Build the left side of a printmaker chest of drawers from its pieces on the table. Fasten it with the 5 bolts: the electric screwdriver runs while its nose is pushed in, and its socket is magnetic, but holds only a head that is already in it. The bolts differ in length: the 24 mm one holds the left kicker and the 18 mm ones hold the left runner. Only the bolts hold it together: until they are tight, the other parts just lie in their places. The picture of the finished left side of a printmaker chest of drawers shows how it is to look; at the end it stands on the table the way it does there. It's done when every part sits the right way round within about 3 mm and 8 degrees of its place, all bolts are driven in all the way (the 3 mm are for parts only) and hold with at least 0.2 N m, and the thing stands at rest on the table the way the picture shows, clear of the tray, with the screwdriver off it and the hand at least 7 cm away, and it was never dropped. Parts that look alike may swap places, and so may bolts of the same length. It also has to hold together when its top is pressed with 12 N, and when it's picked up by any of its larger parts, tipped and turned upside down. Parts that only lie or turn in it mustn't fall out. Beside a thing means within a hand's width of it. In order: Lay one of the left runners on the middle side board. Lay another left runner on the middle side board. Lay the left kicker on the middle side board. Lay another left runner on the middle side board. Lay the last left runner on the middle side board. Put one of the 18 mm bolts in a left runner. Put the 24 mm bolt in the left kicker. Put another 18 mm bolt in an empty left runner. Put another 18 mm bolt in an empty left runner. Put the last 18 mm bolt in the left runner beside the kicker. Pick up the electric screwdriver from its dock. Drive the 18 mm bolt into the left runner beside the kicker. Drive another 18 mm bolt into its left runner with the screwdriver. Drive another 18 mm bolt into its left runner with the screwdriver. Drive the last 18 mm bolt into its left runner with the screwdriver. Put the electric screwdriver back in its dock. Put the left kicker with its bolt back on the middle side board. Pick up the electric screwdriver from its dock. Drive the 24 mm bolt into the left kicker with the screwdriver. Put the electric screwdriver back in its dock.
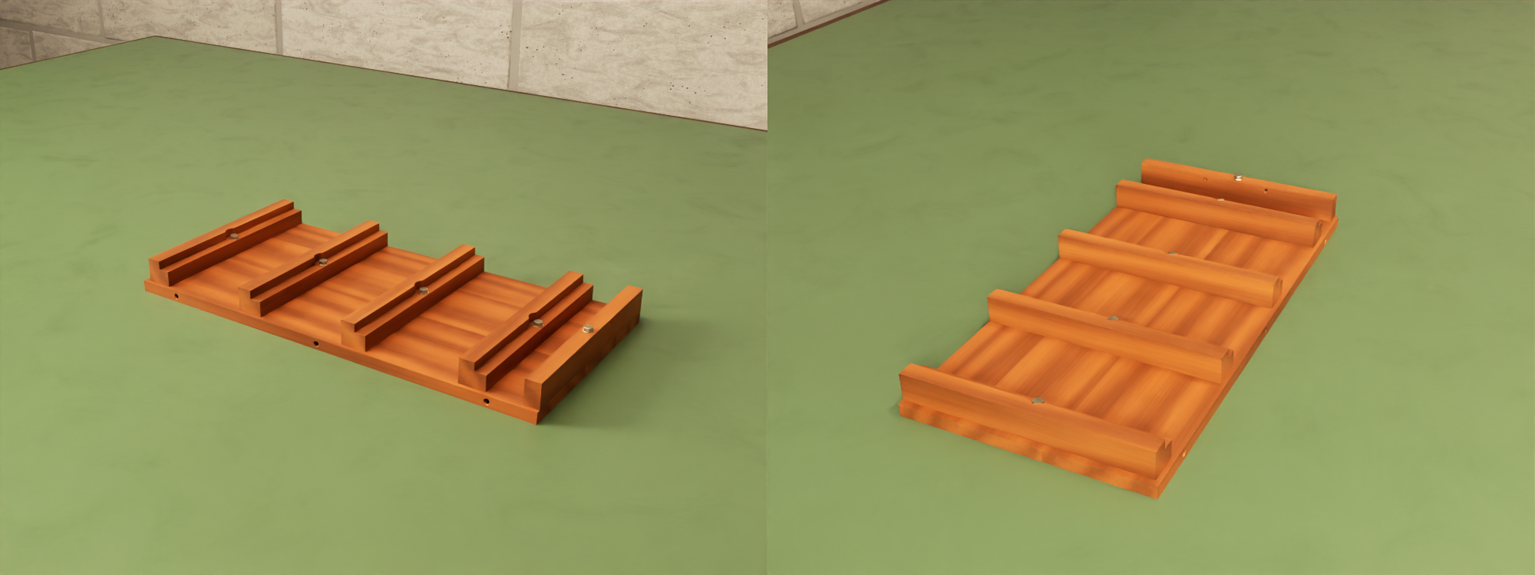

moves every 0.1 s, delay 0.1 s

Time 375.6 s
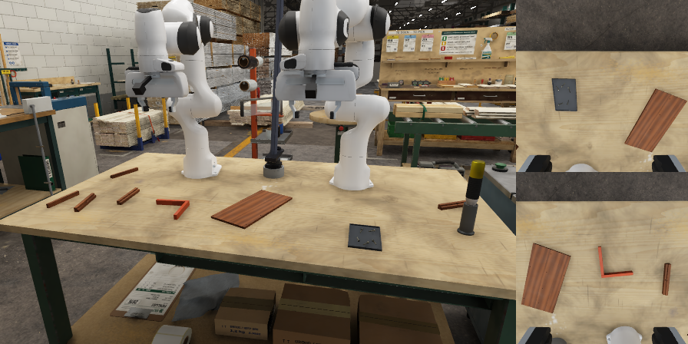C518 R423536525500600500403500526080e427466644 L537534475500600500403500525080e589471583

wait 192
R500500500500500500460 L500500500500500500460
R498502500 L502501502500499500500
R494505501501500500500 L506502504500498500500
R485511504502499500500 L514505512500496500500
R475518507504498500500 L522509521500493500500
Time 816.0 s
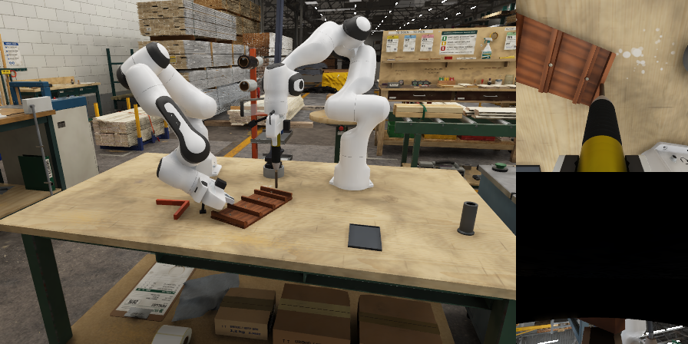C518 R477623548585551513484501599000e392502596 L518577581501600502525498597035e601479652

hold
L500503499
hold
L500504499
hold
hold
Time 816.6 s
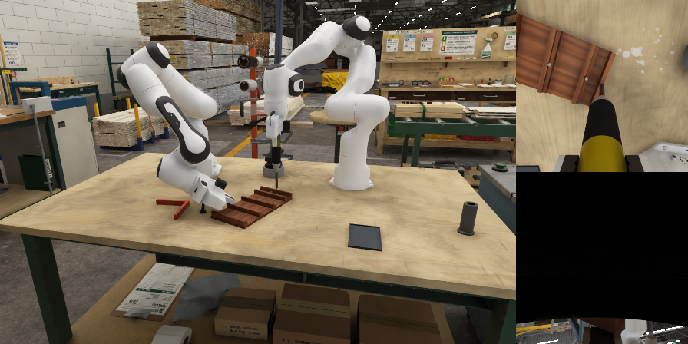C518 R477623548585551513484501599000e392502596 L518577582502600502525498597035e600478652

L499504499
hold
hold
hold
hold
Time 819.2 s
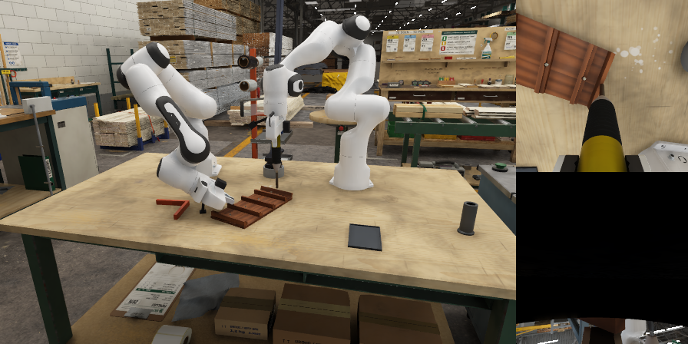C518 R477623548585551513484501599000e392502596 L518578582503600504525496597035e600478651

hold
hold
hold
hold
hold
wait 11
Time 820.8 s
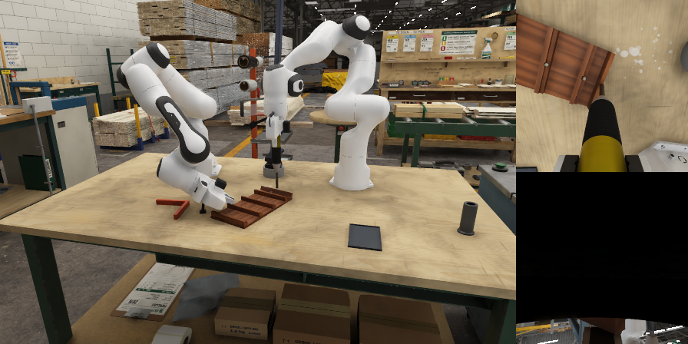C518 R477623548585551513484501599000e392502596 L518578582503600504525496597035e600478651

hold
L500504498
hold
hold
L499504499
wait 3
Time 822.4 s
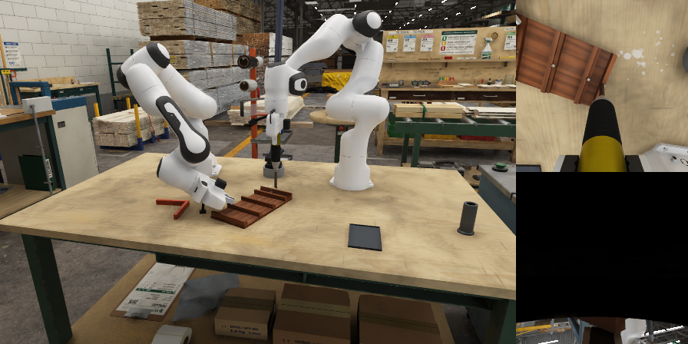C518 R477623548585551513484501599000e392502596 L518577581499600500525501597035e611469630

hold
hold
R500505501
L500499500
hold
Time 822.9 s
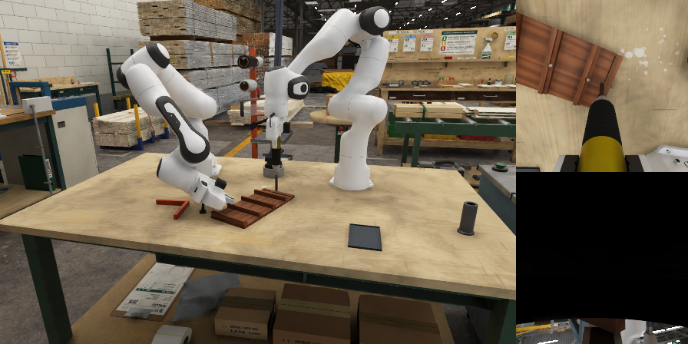C518 R477623548585551513484501599000e392502596 L518579581500600500525500597035e610468627

hold
hold
hold
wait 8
L500497500
L500496500
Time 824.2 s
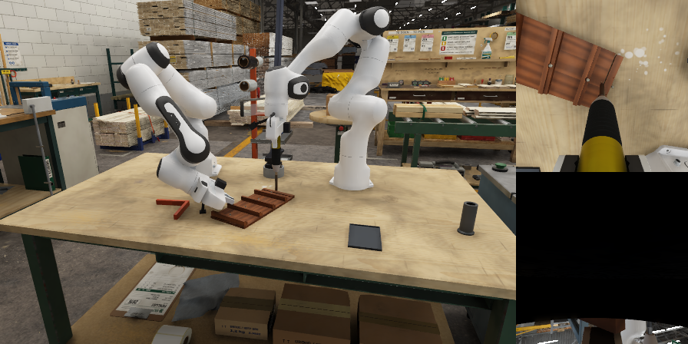C518 R477623548585551513484501599000e392502596 L518579581500600500525500597035e610468627

L500496500
hold
hold
hold
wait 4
L500498499
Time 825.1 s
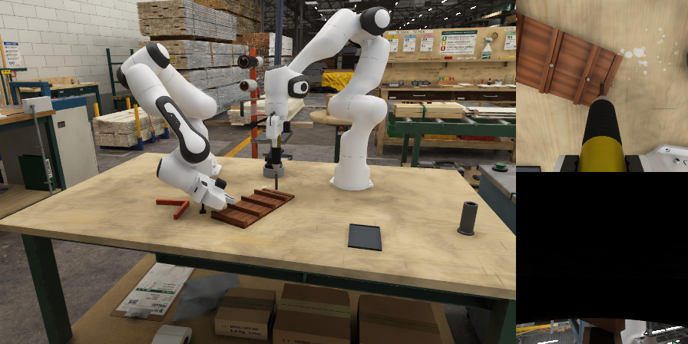C518 R477623548585551513484501599000e392502596 L518578581500600500525500597035e611469628

L500495499
L499493500
L499492500
L500493500
L500493500
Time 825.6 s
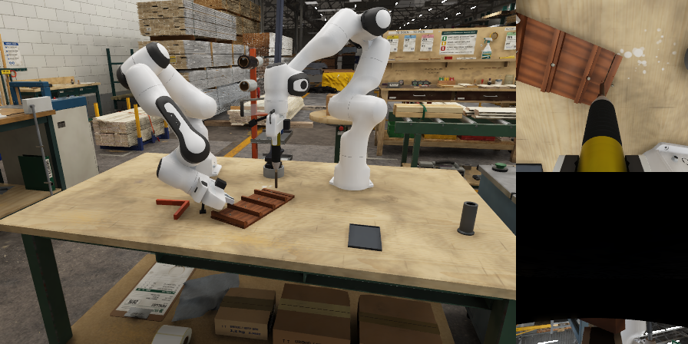C518 R477623548585551513484501599000e392502596 L518575581500600500525500597035e612469629

L500494500
L500495500
L500497500
L500498500
hold
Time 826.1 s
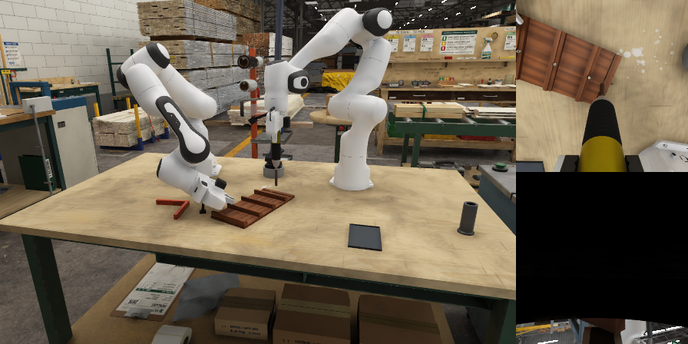C518 R477623548585551513484501599000e392502596 L518574581500600500525500597035e613469629

hold
hold
hold
hold
hold
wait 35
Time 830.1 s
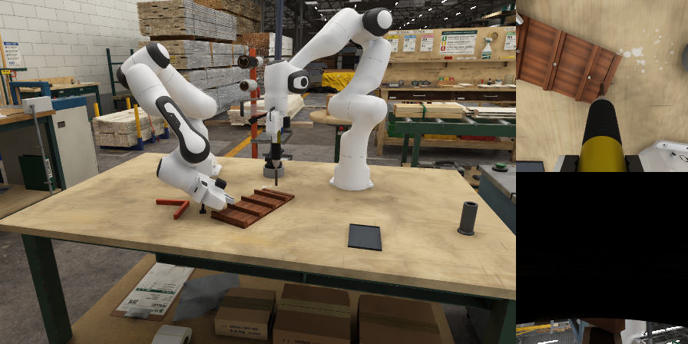C518 R477623548585551513484501599000e392502596 L518574581500600500525500597035e613469629

hold
hold
hold
hold
hold
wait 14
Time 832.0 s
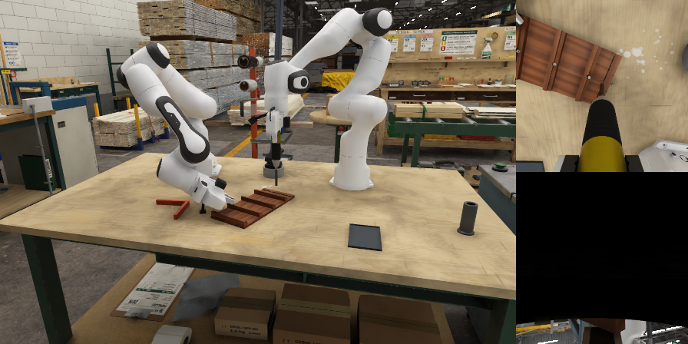C518 R477623548585551513484501599000e392502596 L518574581500600500525500597035e613469629

hold
hold
hold
hold
hold
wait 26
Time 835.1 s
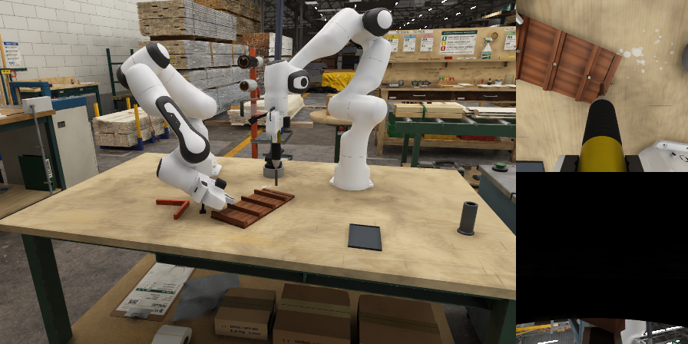C518 R477623548585551513484501599000e392502596 L518574581500600500525500597035e613469629

hold
hold
hold
hold
hold
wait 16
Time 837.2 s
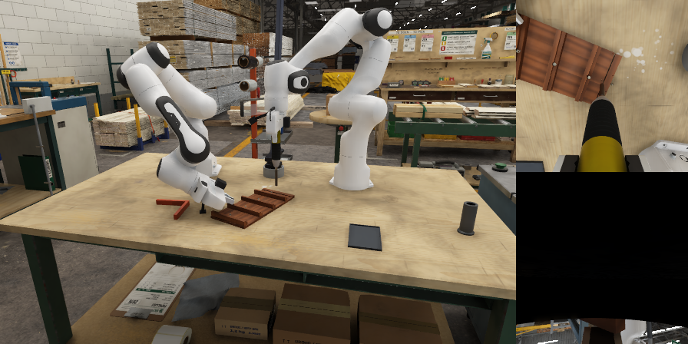C518 R477623548585551513484501599000e392502596 L518574581500600500525500597035e613469629

hold
hold
hold
hold
hold
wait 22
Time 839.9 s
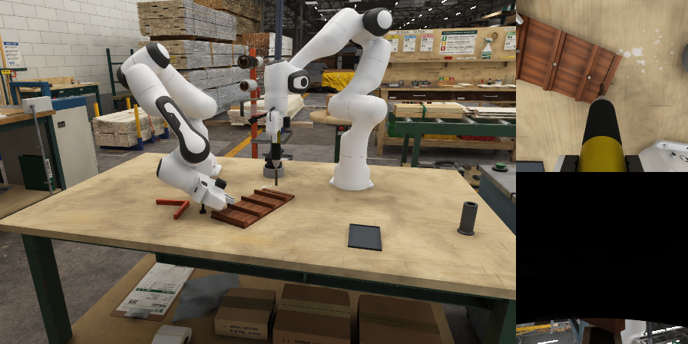C518 R477623548585551513484501599000e392502596 L518574581500600500525500597035e613469629

hold
hold
hold
hold
hold
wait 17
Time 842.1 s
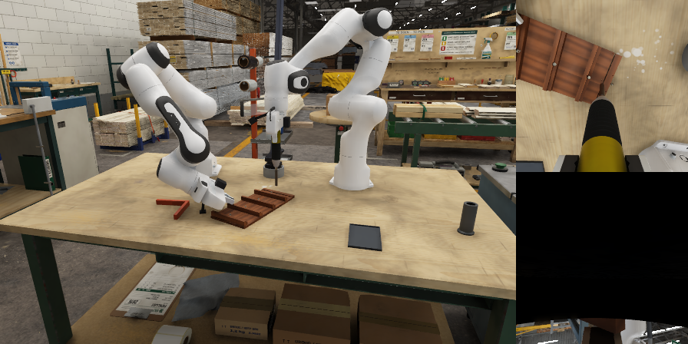C518 R477623548585551513484501599000e392502596 L518574581500600500525500597035e613469629

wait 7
L498499498
L496499495
L493500492
L490500489
L490501488
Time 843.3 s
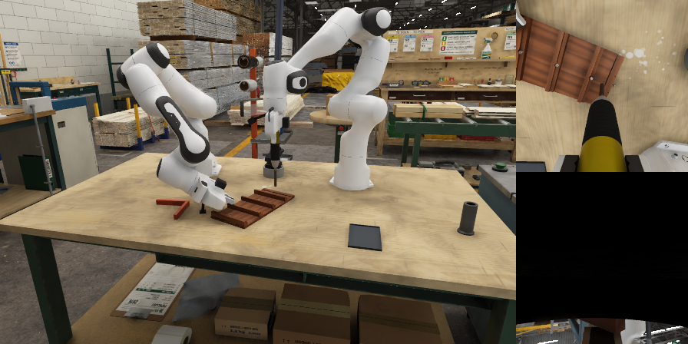C518 R477623548585551513484501599000e392502596 L516574579501600500525500597035e609468627

L491502489
L494503493
L498504497
L500502499
hold
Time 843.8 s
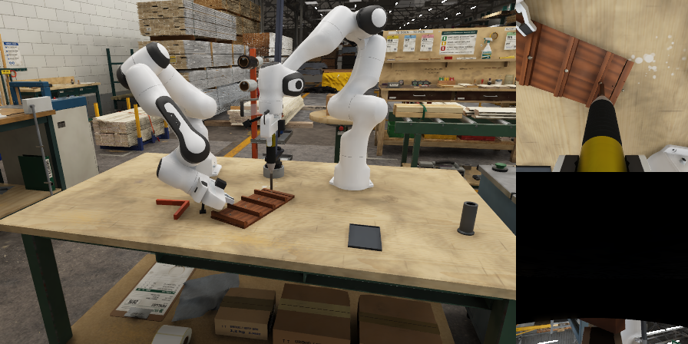C518 R477623548585551513484501599000e392502596 L513576575500600500525500597035e605467623

hold
L500499500
hold
hold
hold
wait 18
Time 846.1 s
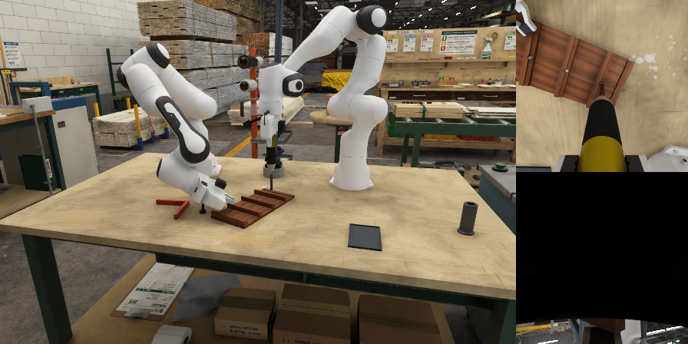C518 R477623548585551513484501599000e392502596 L513576575500600500525500597035e605467623

hold
hold
hold
hold
hold
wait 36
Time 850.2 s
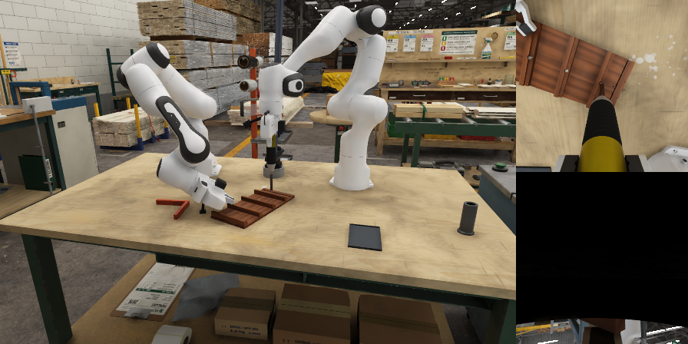C518 R477623548585551513484501599000e392502596 L513576575500600500525500597035e605467623

hold
hold
hold
hold
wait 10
L500500499
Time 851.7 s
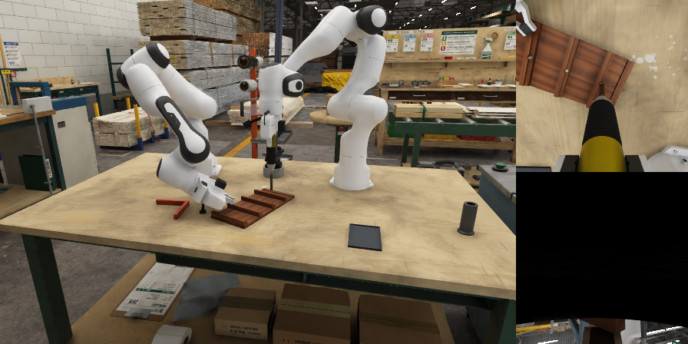C518 R477623548585551513484501599000e392502596 L513576575500600500525500597035e605467623

L500501499
L500502499
L500502499
L500502499
L500502500
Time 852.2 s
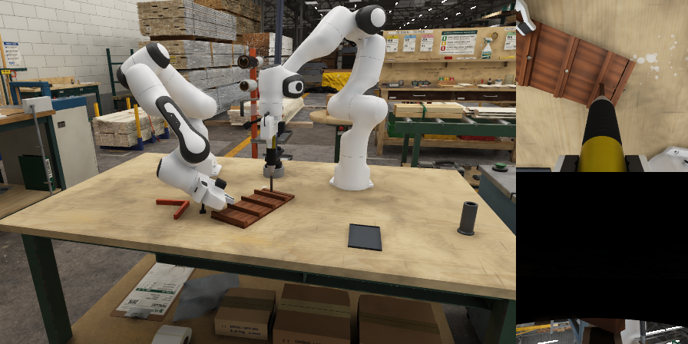C518 R477623548585551513484501599000e392502596 L513577574500600500525500597035e604467622

L500502500
L501503500
L500502499
hold
L500501498
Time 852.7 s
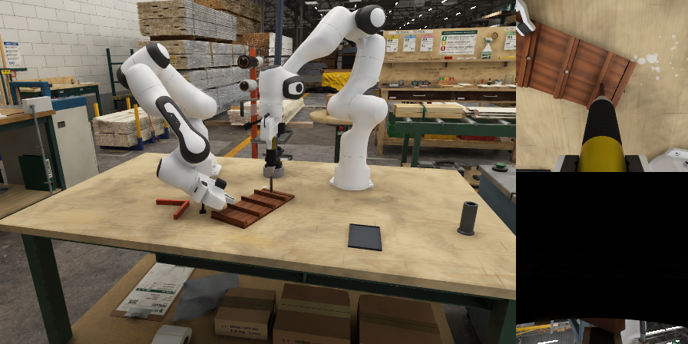C518 R477623548585551513484501599000e392502596 L512578574500600501525499597035e603467622

L502502499
L503502501
L502501503
L500501503
L498502502
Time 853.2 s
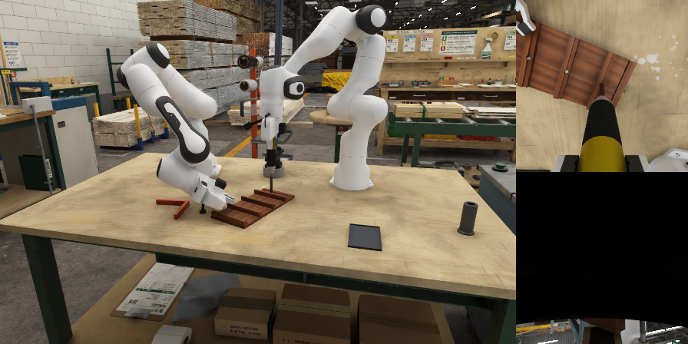C518 R477623548585551513484501599000e392502596 L513578575500600500525500597035e604467622

L497501500
L497501498
L499501497
L501501497
L502500499
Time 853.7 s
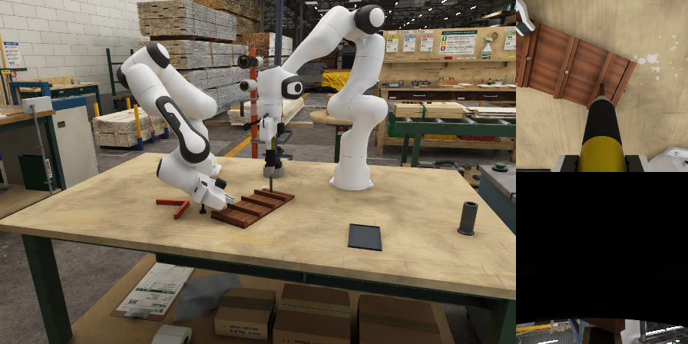C518 R477623548585551513484501599000e392502596 L512578574501600501525499597035e602467621

L502501501
hold
hold
hold
hold
hold
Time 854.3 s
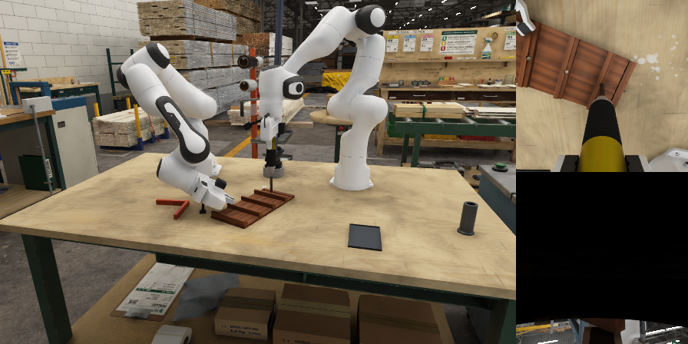C518 R477623548585551513484501599000e392502596 L513578574500600501525499597035e603467622

hold
hold
hold
hold
hold
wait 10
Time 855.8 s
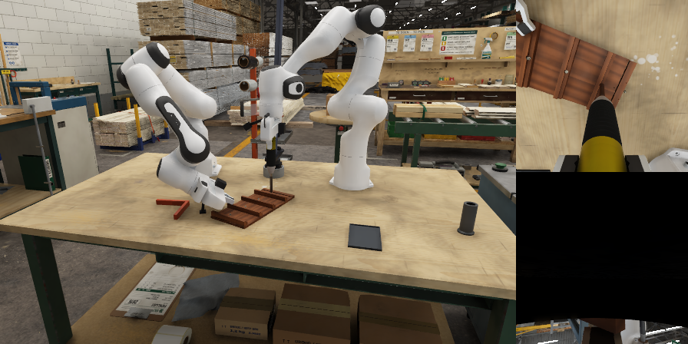C518 R477623548585551513484501599000e392502596 L513578574500600501525499597035e603467622

hold
hold
hold
hold
hold
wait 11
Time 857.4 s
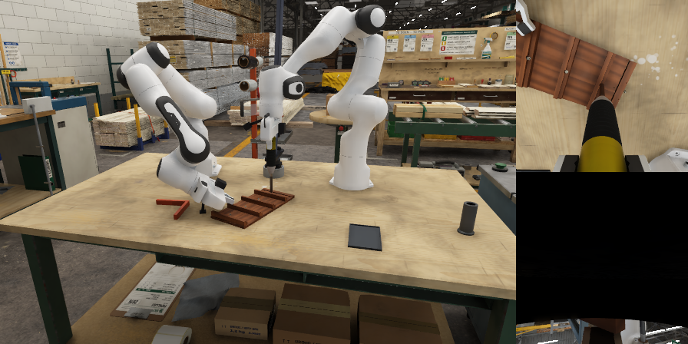C518 R477623548585551513484501599000e392502596 L513578574500600501525499597035e603467622

hold
hold
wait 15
L500502500
L500503500
L500504500
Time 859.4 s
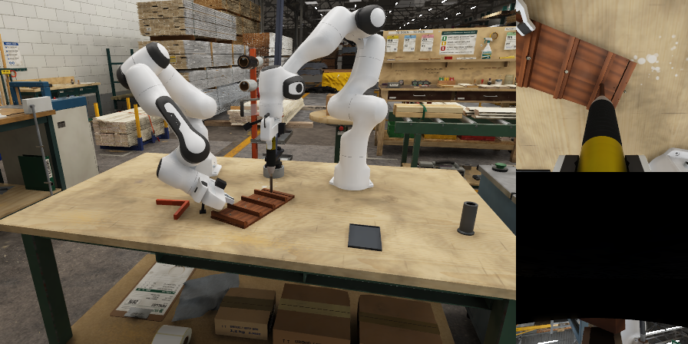C518 R477623548585551513484501599000e392502596 L513578574500600501525499597035e603467622

hold
L501503500
L501504500
hold
hold
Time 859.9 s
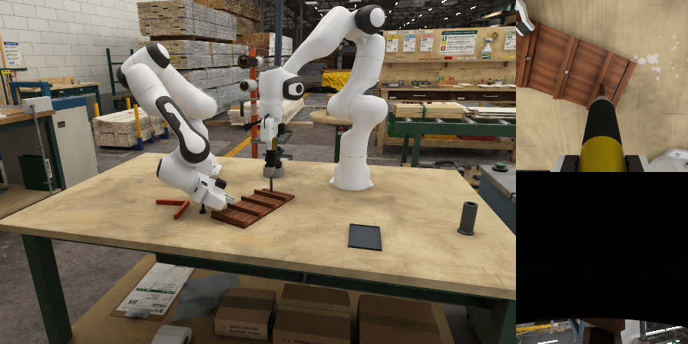C518 R477623548585551513484501599000e392502596 L513579574500600501525499597035e603467621

L500504500
hold
L501504500
L501504500
hold
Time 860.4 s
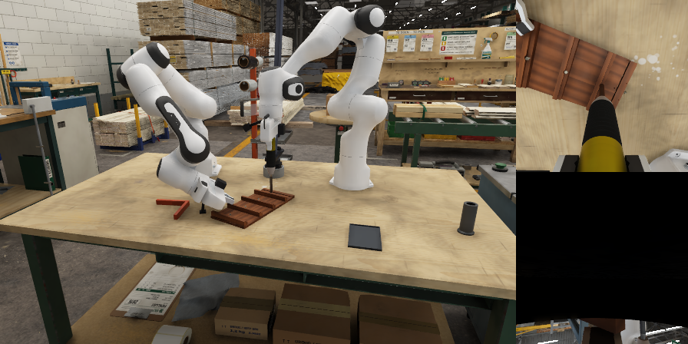C518 R477623548585551513484501599000e392502596 L513579574500600501525499597035e602467621

L501505500
hold
hold
hold
hold
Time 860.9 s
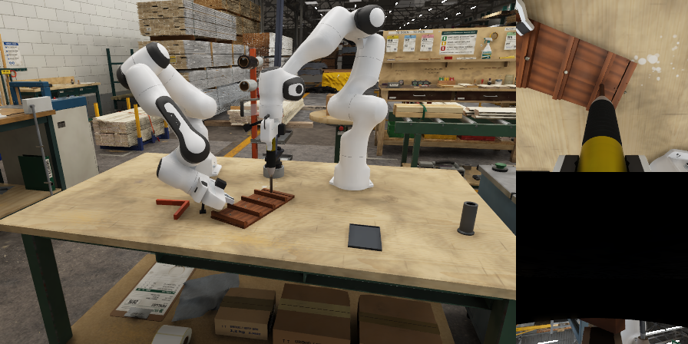C518 R477623548585551513484501599000e392502596 L513579574500600501525499597035e602467621

hold
hold
hold
hold
hold
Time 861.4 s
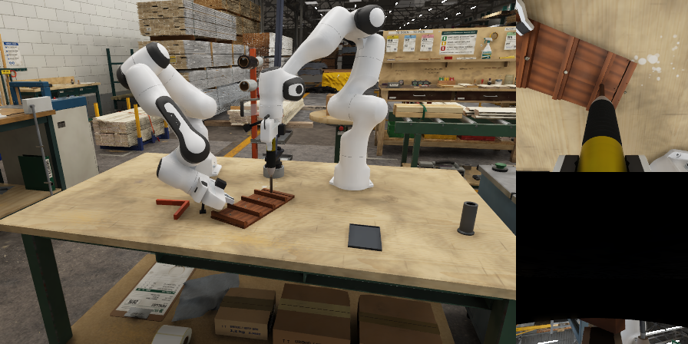C518 R477623548585551513484501599000e392502596 L513579574500600501525499597035e602467621

L500505500
hold
hold
L501504500
hold
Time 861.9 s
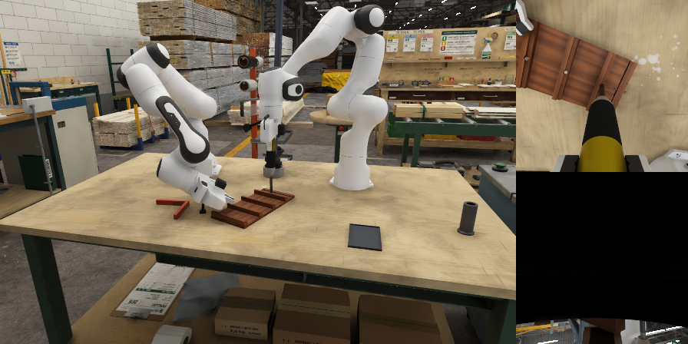C518 R477623548585551513484501599000e392502596 L512580574500600501525499597035e602467621

L501504500
hold
hold
hold
L501505500
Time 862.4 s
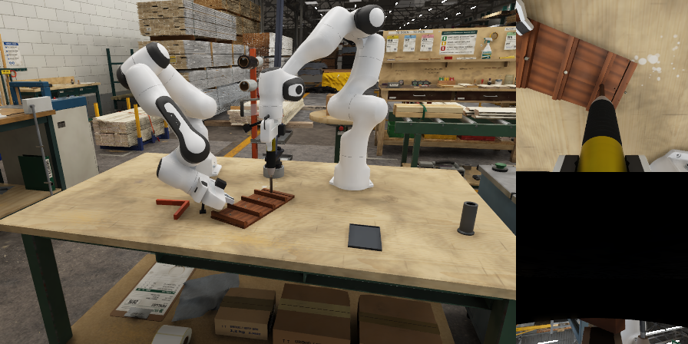C518 R477623548585551513484501599000e392502596 L513580574500600501525499597035e602467621

hold
L501504500
hold
hold
L500505500
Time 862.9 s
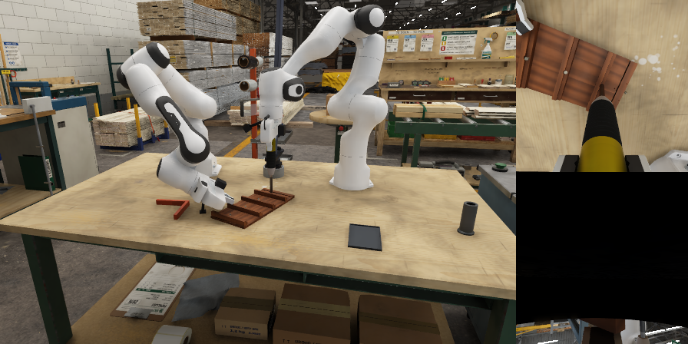C518 R477623548585551513484501599000e392502596 L513580574500600501525499597035e602467621

hold
hold
L501504500
hold
hold
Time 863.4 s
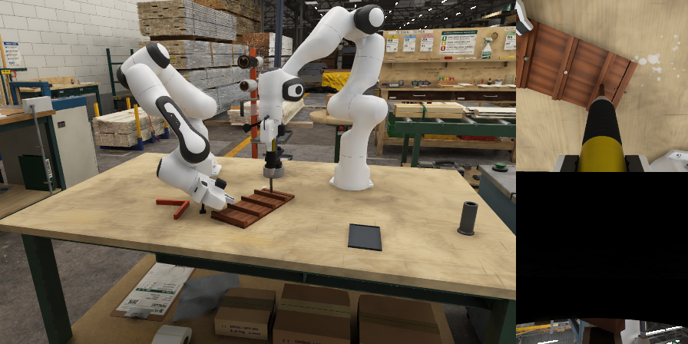C518 R477623548585551513484501599000e392502596 L513580574500600501525499597035e602467621

L501504500
L501505500
hold
hold
L501504500
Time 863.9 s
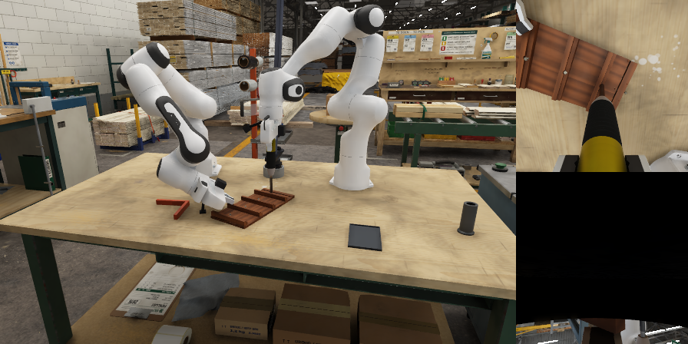C518 R477623548585551513484501599000e392502596 L513580574500600501525499597035e602467621

hold
hold
hold
L501504500
L501505500
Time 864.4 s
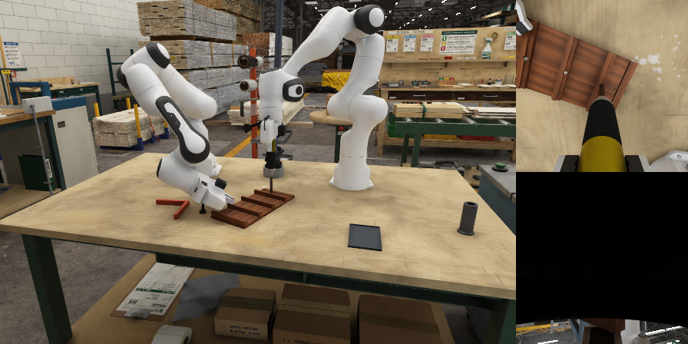C518 R477623548585551513484501599000e392502596 L513580574500600501525499597035e602467621

hold
hold
L501504500
hold
hold
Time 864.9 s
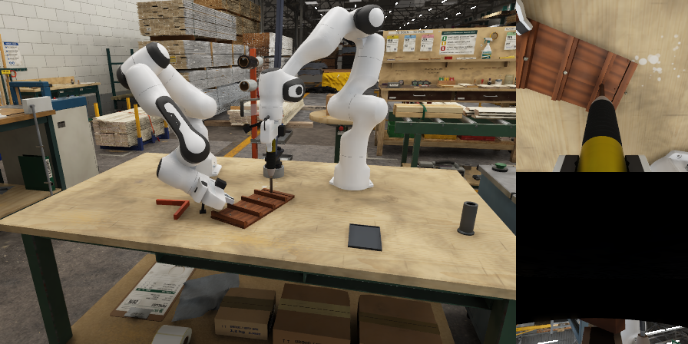C518 R477623548585551513484501599000e392502596 L513580574500600501525499597035e602467620

hold
L500504500
L500505500
L501505500
hold
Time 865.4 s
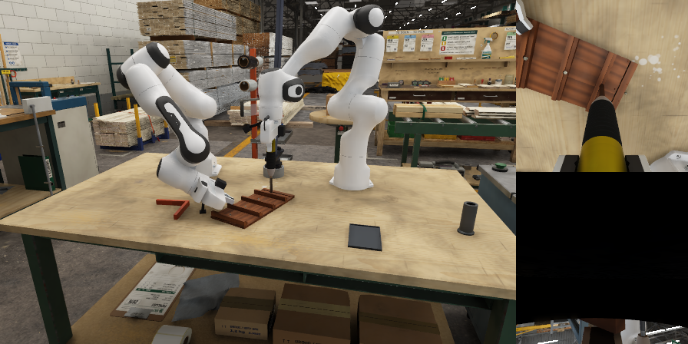C518 R477623548585551513484501599000e392502596 L512581574501600501525499597035e601467620

hold
hold
hold
Le501498488
hold
